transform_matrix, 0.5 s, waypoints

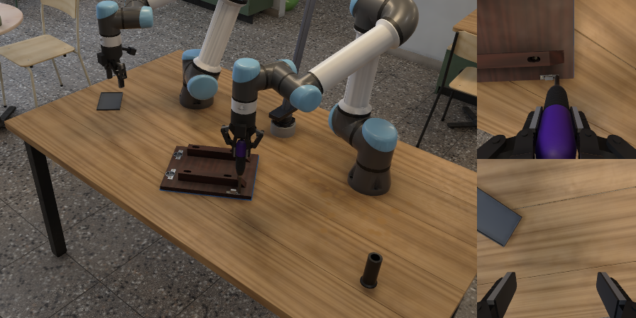R 401 -520 951, 0 0 -100, 17 99 0, 85. L 435 135 955, 1 0 -100, -50 87 -1, 31. Camera 1465 943 1866, -63 -50 -59, -64 77 4
right matrix: -0.985 0.172 -0.005 0.401 0.172 0.985 -0.003 -0.520 0.004 -0.004 -1.000 0.951; gripper: 0.085
left matrix: -0.865 -0.501 0.008 0.435 -0.501 0.865 -0.004 0.135 -0.005 -0.008 -1.000 0.955; gripper: 0.031

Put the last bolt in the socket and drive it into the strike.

right matrix: -0.985 0.172 -0.004 0.401 0.172 0.985 -0.003 -0.520 0.004 -0.003 -1.000 0.951
left matrix: -0.866 -0.500 0.011 0.434 -0.500 0.866 -0.006 0.135 -0.006 -0.011 -1.000 0.949; gripper: 0.021
